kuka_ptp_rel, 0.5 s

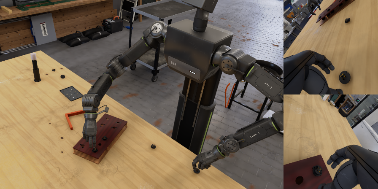R joints 36 31 -45 74 62 -50 -29, 578 -154 850, 3 0 -100, 65 76 2, 42, tips 12 12 105, 20 67 105, 5 67 105, -8 34 55, -18 33 50. L joints -1 82 -59 117 12 -9 36, 280 292 811, 1 -1 -100, -71 70 -1, 42, tips 13 -12 104, 20 -66 105, 5 -67 106, -9 -34 55, -18 -33 50. Torso joints 817. Base. Camera 1133 597 1787, -63 -53 -57, -68 73 8

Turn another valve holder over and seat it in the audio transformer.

R: PTP_REL {A1 -0.04, A2 0.05, A3 0.01, A4 0.14, A5 -0.05, A6 -0.01, A7 0.08}
L: PTP_REL {A1 42.71, A2 -1.12, A3 -45.12, A4 -2.88, A5 28.56, A6 5.82, A7 -30.88}
L: GRIP(41.8)
